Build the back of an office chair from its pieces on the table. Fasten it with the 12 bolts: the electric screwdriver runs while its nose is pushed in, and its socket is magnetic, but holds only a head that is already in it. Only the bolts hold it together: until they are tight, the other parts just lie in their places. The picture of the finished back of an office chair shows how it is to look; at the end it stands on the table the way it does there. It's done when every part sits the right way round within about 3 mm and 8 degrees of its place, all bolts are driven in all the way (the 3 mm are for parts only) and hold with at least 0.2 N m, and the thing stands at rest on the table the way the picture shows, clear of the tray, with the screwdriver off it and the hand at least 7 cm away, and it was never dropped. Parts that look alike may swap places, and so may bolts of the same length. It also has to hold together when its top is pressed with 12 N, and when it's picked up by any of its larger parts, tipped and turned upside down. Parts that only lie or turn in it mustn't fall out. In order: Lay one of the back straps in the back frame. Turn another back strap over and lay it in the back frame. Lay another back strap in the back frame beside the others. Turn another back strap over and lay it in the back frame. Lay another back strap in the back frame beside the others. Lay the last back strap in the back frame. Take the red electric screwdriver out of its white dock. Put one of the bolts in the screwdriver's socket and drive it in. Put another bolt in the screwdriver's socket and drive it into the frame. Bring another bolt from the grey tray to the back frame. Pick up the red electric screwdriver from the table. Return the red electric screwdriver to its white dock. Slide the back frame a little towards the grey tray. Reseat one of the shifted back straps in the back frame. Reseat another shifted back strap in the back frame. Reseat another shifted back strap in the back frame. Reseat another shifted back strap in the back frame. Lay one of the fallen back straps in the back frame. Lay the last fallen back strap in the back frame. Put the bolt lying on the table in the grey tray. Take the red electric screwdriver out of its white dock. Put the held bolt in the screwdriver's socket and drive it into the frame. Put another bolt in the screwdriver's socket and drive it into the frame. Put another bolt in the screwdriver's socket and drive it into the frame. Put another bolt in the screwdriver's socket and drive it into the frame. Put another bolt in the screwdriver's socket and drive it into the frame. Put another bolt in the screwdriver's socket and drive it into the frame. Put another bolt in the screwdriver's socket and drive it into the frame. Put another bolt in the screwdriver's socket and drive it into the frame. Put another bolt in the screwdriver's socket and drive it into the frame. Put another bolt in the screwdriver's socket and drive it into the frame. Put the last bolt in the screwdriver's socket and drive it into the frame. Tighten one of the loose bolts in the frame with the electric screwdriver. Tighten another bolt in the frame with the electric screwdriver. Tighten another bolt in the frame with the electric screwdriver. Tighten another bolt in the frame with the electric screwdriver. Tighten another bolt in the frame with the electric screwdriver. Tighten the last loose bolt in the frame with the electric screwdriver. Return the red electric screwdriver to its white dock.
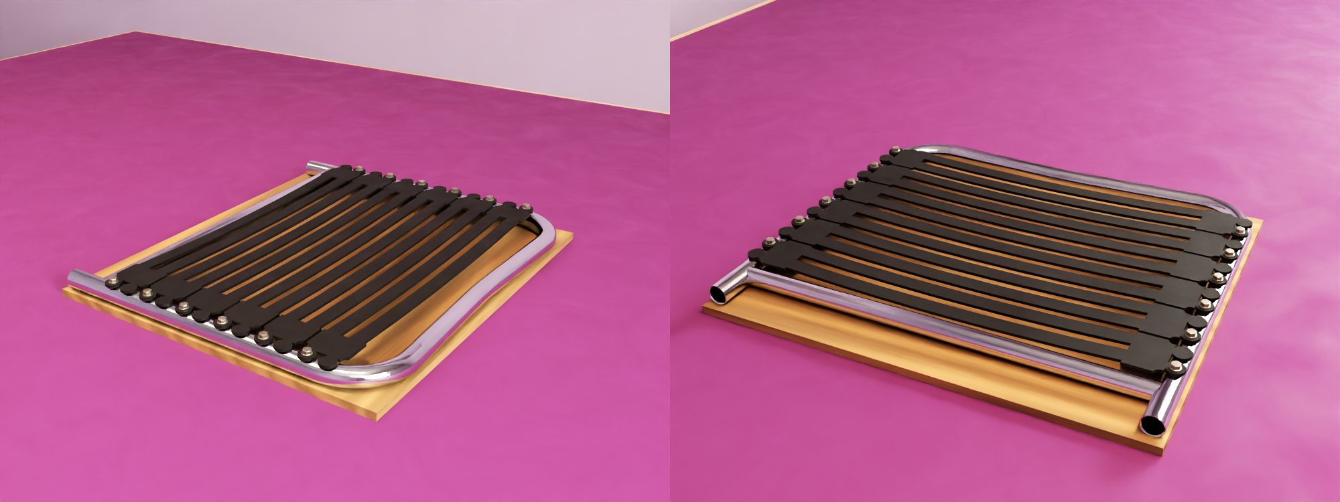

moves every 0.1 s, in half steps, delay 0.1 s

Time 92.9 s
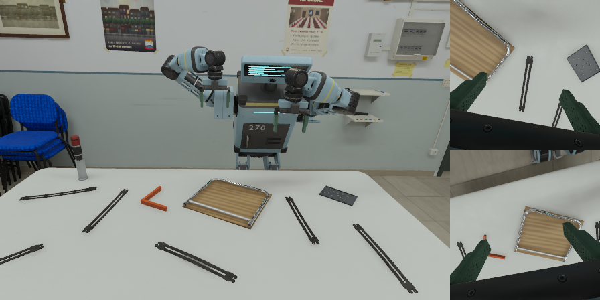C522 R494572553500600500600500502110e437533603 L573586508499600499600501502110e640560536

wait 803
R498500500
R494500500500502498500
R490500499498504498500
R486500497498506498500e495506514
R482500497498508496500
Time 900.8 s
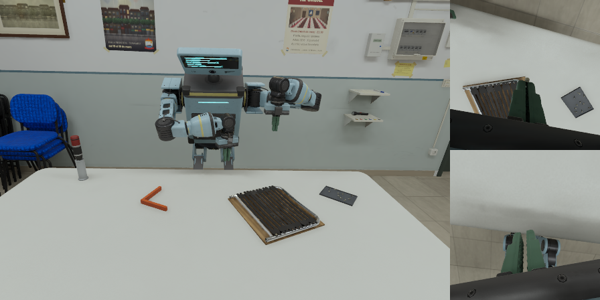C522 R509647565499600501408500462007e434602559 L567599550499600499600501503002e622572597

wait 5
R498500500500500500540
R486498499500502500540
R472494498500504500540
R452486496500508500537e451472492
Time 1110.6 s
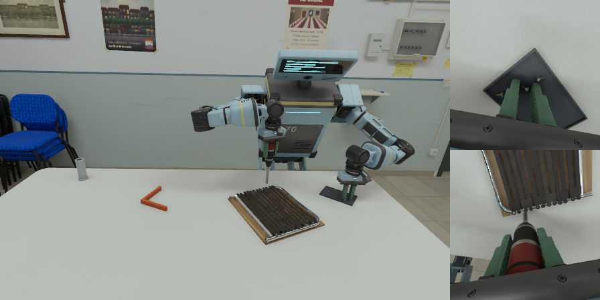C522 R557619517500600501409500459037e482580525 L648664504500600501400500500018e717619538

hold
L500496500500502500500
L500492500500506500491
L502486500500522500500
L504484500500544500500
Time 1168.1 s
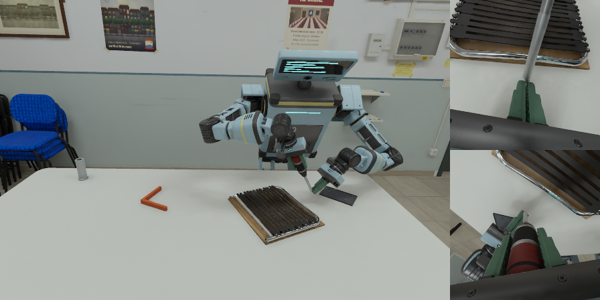C522 R584619490549586514417540539037e492589518 L605653497431570481473500596002e710631542

R494486498
R498492498
hold
hold
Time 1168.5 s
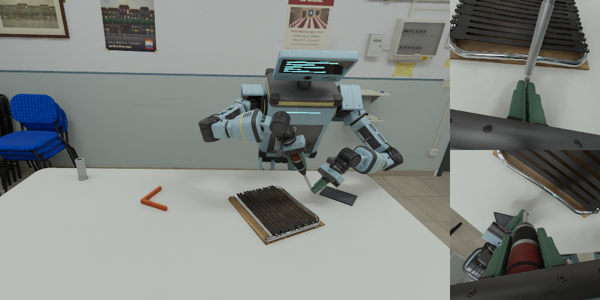C522 R583617490549586514417540539037e492588518 L605653497431570481473500596002e710631542

hold
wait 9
R502504500502498500500
R504508502504498502500
R504508504
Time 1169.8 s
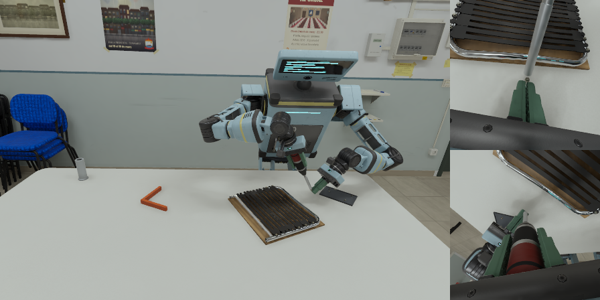C522 R583618490548586515417540539037e492589518 L605653497431570481473500596002e710631542

R502506502
R500504502
R502502502496492498500
R504500502479464494500
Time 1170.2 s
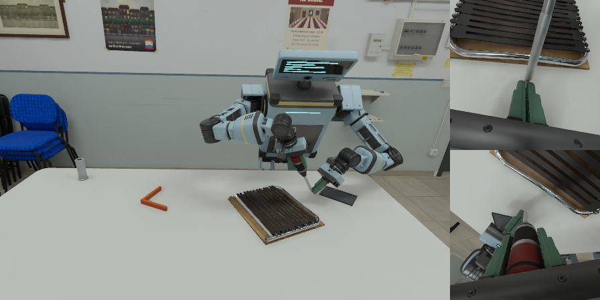C522 R584619490548586516416539538037e493589518 L605653497432570481473500596002e710631542

R506498502463436489500
R508496501457422485500
R508496501457422485500
R506498502457422485500e506504498
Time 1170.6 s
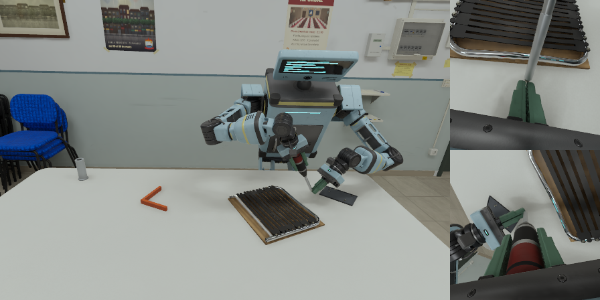C522 R585619490548587515415550483037e494591517 L605653497432571481473500596002e710631542

R506496502457420485500
R504496502457420485500
R502496502457422485500
R502496500457422485500
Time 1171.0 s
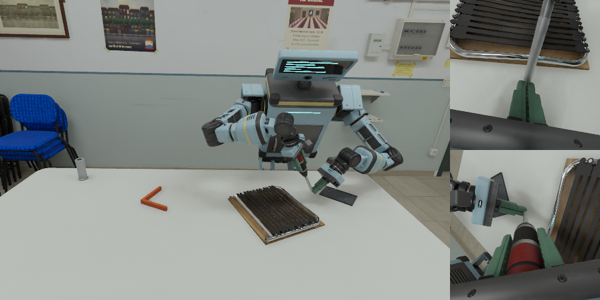C522 R587618490547587515449541425037e495592517 L605653497431570481473500596001e710630542

R502496500465436489500
R502498498498496498500
R500500496529552508500
R498500494541576511500
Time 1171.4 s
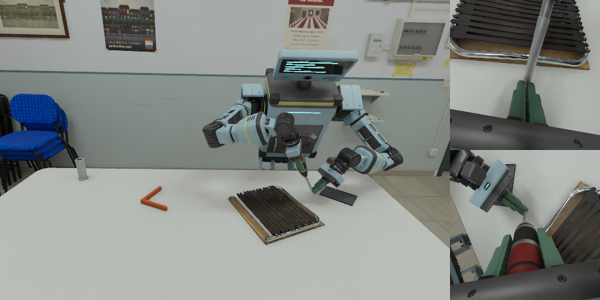C522 R587618490547587516469534411037e496594516 L605653497432570481473500596002e710631542

R496500496541580513500e492488503
R496500496541580513500
R496502496543580513500
R494502498543580515500
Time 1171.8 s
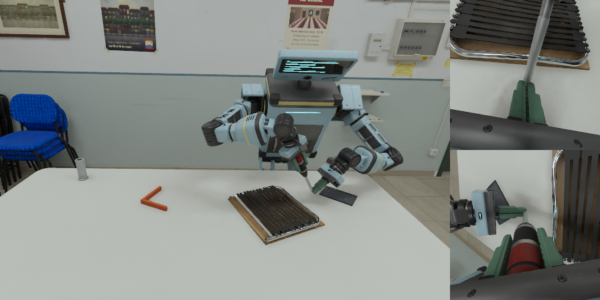C522 R586619489548586516424550459037e495592517 L605653497432570481473500596001e710630542

R494500500541580515500
R496498502541578515500
R496498502535562511500
R500498500502506502500e498492500
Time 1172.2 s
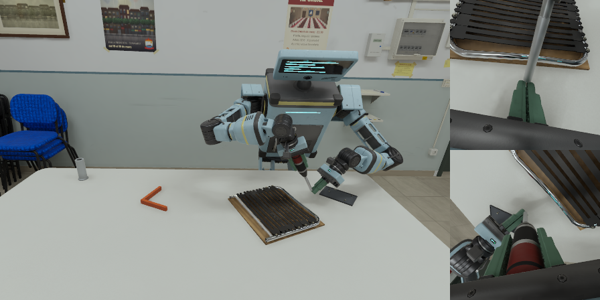C522 R585619490548586516413544525037e494591517 L605653497431570481473500596001e710630542

R502496500471450492500
R504496500457426487500 L500500500
R506496500455422488500
R504496500455420488500
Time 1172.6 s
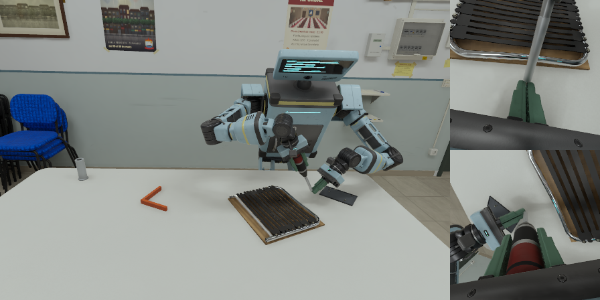C522 R586619490548586516415550484037e494591517 L605653497432570481473500596001e710630542

R504496500457422485500
R500498500457422485500
R500498502455422486500
R498498502455422486500
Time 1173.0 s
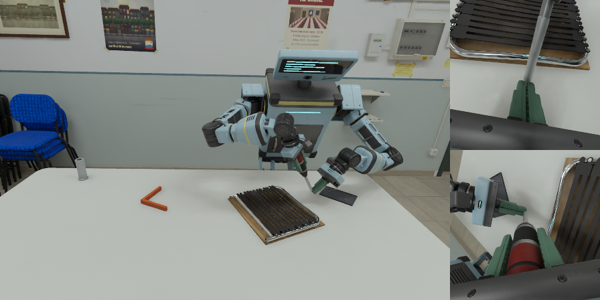C522 R587619490548587516449542425037e496593517 L605653497432570481473500596001e710630542

R500498504461432487500e498502502
R500500502
R500500500498500500500
R500500498504510502500
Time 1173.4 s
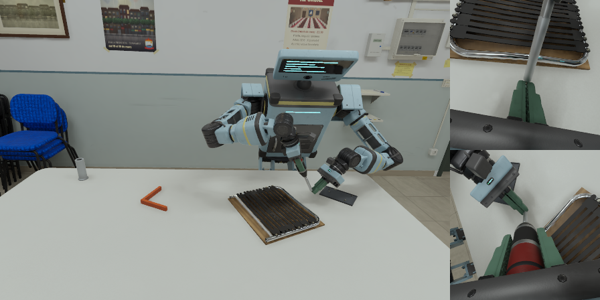C522 R587618490548586516483526405037e495594517 L605653497432570481473500596002e710630542

hold
hold
hold
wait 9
L500500500500500502514
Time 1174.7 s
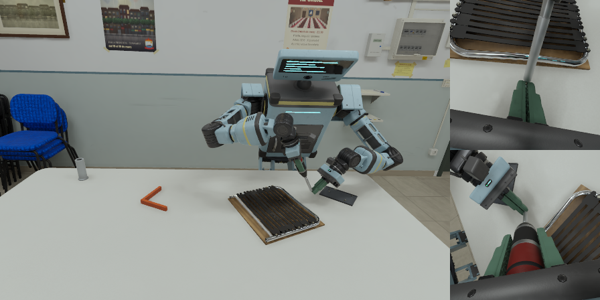C522 R587619490548586516480528406037e495594517 L605653497432570481473500596002e710630542

L500500500500500502508
hold
R498496502 L500502502
R496492502 L502504502
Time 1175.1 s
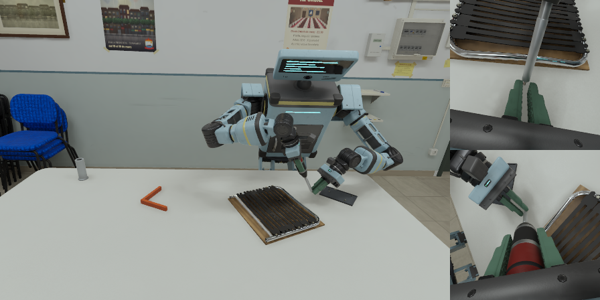C522 R587619490548587515480528406037e495594517 L605653497431570481473500596009e710630543

R488488505502504504500 L508504501500500496500
R477486512505510508500 L520504502503500490504
R460486521505520516500 L538504503507498481500
R444488531508530523500 L556504504508498473500
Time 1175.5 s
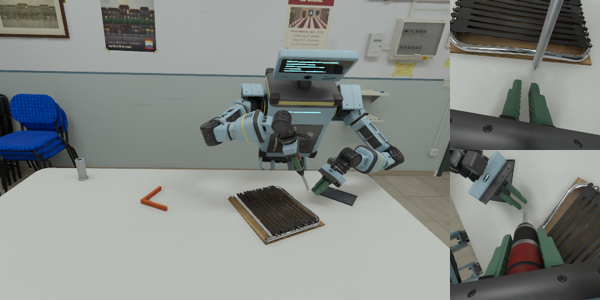C522 R583617492545588514473529408037e493592518 L608654498435574482473499596013e711630542

R433490539511542531500 L577502506511498461500
R424494550509550535500 L595502508516496453500
R420500555505554538500 L603502508516496449500
R422508554503556538500 L603506506516496447500
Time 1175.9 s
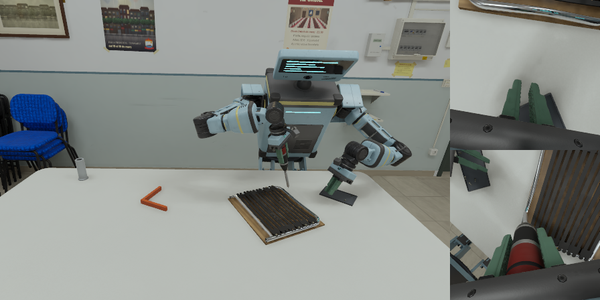C522 R567616501526596508438522425037e485586523 L626654499460591488470499595013e715622539

R431510546503552532500 L594510502514496451500
R443510537498544526500 L584510501513496459500
R456510528498532520500 L564508503510498469500
R470506520499522514500e489488513 L541508505506498477500
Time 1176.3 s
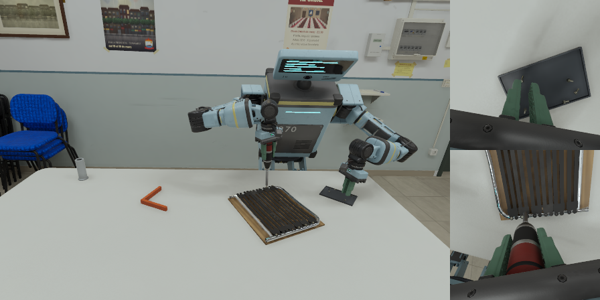C522 R553618511504600501412505452037e479582529 L646656500493600497467500594013e718615536

R485504511499512508500 L520506502503498488500
R494500502 L508502499502500496500
L502502502
hold
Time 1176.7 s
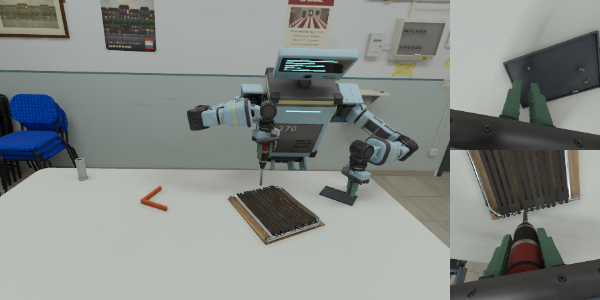C522 R550619513499600500409500459037e477581530 L650657501500600500466500594013e718613535

hold
hold
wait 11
L498502500
L496506500
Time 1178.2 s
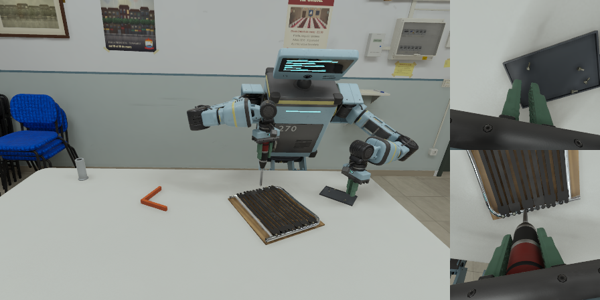C522 R550619513500600500409500459037e477580530 L650657501500600500466500594013e718613535

L492512501
L488518499
L486522497500500498500
L490524497
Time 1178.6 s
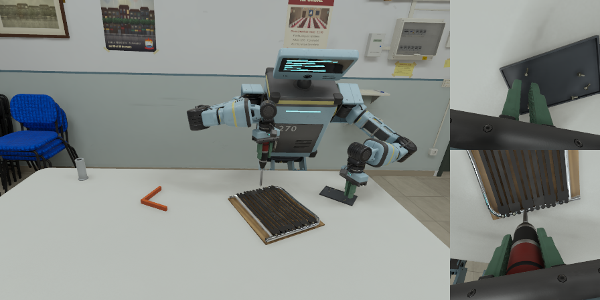C522 R550619513500600500409500459037e477580530 L648660500501600500466500594013e717614535

L492522499
L496514498
L500506500
hold
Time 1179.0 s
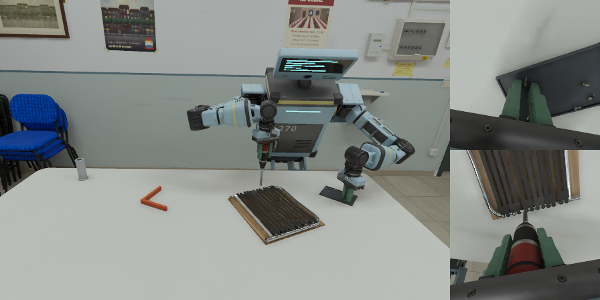C522 R550619513500600500409500459037e477580530 L646664500501600500466500594013e714616534

L500500500
hold
hold
hold
hold
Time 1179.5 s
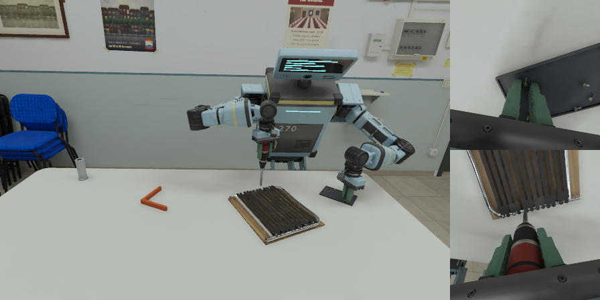C522 R550619513500600500409500459037e477580530 L646664500501600500466501594013e714617534

hold
L500500500500500500497
hold
L500500500500500500497
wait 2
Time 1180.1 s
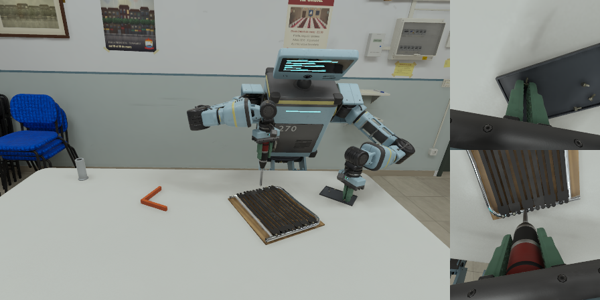C522 R550619513500600500409500459037e477580530 L646664500501600500466501594007e714617534

L500502500
hold
hold
hold
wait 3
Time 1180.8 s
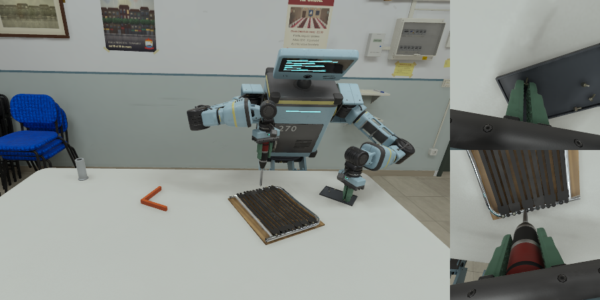C522 R550619513500600500409500459037e477580530 L646664500501600500466501594006e714617534

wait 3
L502500502500498500500
L502496502
L500492502500486500500
L500488502500470500500
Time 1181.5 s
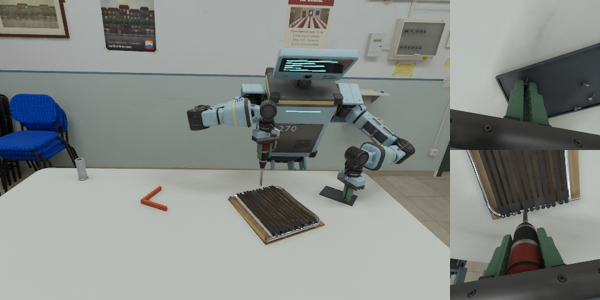C522 R550619513500600500409500459037e477581530 L646664500501600500466500594006e715616534

L500490504500448500500
L500496506500428500500
L499500508500416500500e498514504
L499500508500410500500e502506500
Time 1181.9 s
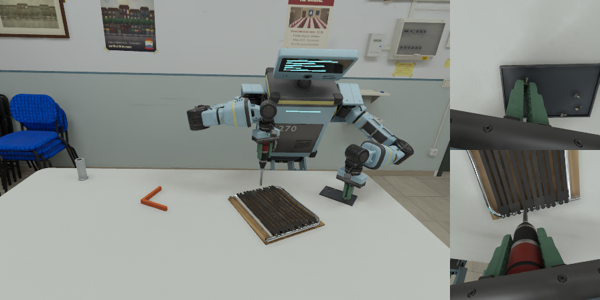C522 R550619513500600500409500459037e477580530 L646662501501600501433500574006e714618536

L499500508500408500500e502504502
L499498508500410500500e502496500
L499502508500416500500
L500504506500422500500
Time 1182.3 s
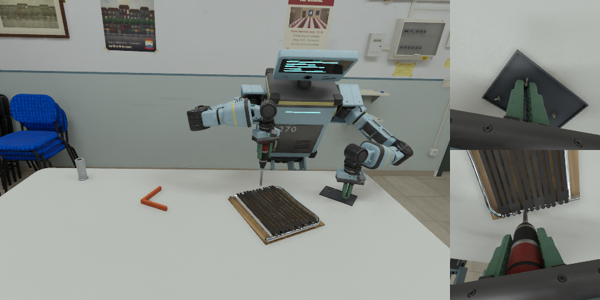C522 R550619513500600500409500459037e477581530 L646662503500600501401500515006e715619536

L500506506500440500500
L500508502500460500500
L500510500500480500500
L500508500
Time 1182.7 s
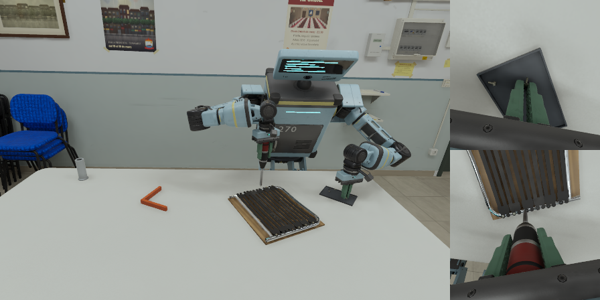C522 R550619513500600500409500459037e477581530 L646663505500600501405500469006e714622538

hold
L500502500500500500500
hold
hold
hold
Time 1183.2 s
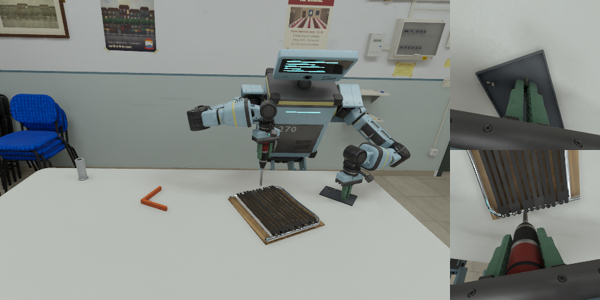C522 R550619513500600500409500459037e477581530 L646664505500600501406500466006e714623538

L500502500500500500505
hold
hold
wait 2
L500496500500502500500
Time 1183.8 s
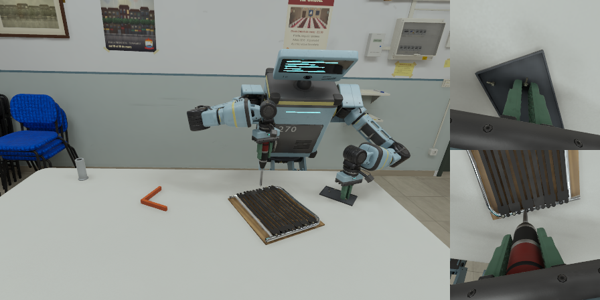C522 R550619513500600500409500459037e477581530 L646664505500600501406500466011e714623538

L500492500500508500500
L502486498500526500503
L502484496500546500503
L504486494500568500495
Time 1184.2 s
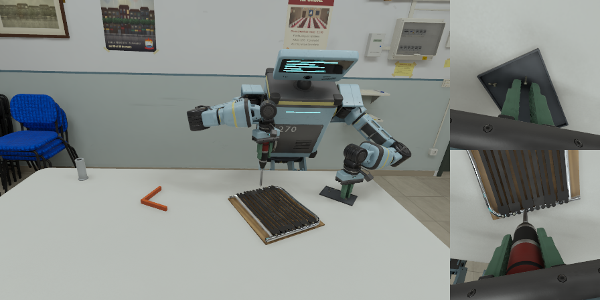C522 R550619513500600500409500459037e477581530 L646662504500600501402500480014e714622537

L504492494500584500500
L505496492500590500500
L503496492500592500500
L502496494500594500500
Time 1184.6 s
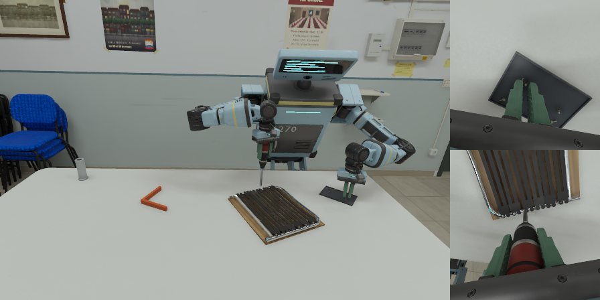C522 R550619513500600500409500459037e477581530 L647660502501600501409501542009e716617535

L502496494500594500500
L503496492500594500500
L503496492502592500500
L503496490500592500500
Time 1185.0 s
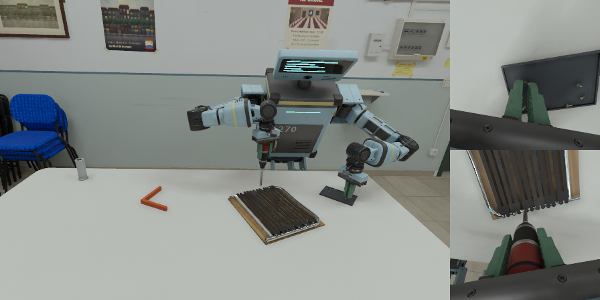C522 R550619513500600500409500459037e477581530 L647659500501600500459501591009e717612533

L503496492500592500500e505474490
L502496494500594500500
L501494492500594500500
L503496492500594500500
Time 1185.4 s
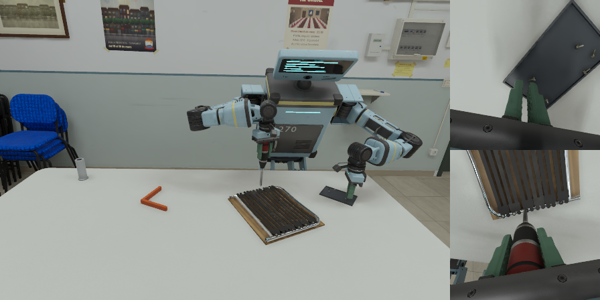C522 R550619513500600500409500459037e477581530 L648659498501600499529501596009e718607530

L504496494500592500500
L504496494500586500500
L502496494500578500500
L502498496502560500500
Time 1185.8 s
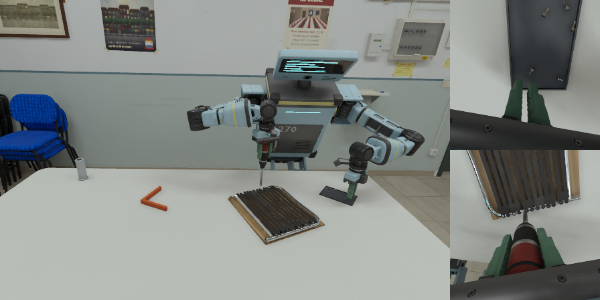C522 R550619513500600500409500459037e477581530 L648658496500600498583501556009e718603529

L502498498502538500500
L500500498500518500500
L500500500
hold
